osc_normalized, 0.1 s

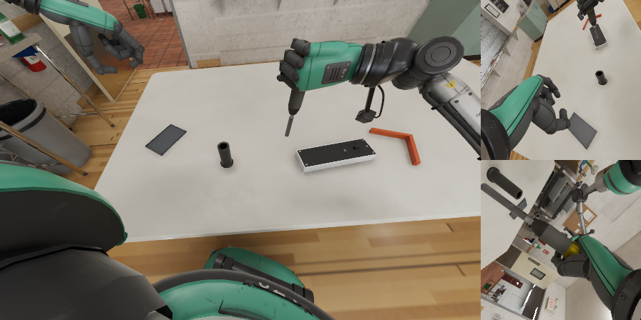R 522 74 318, 64 76 -6, -77 64 -7, 0, tips 36 63 103, 20 36 71, 5 35 70, -9 31 65, -22 30 63. L 409 410 317, 0 0 -100, -77 64 0, 15, tips 18 -26 107, 18 -68 108, 6 -44 74, -9 -41 66, -21 -39 59. Base. Head 20 46. Camera 146 27 487, 52 24 -82, 34 -94 -6

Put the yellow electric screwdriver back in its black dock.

[0.000, 0.000, 0.000, 0.000, 0.000, 0.000, 1.00, 0.000, 0.000, 0.000, 0.000, 0.000, 0.000, 0.000, 0.000, 0.000, 0.000, 0.000, 0.000, 0.000, 0.000, 0.000, 0.000, 0.000, 0.000, 0.000, 0.000, 0.000, 0.69, 0.000, 0.000, 0.000, 0.000, 0.000, 0.000, 0.000, 0.000, 0.000, 0.000, 0.000, 0.000, 0.000, 0.000, 0.000, 0.000, 0.000, 0.056, 0.000, 0.000]
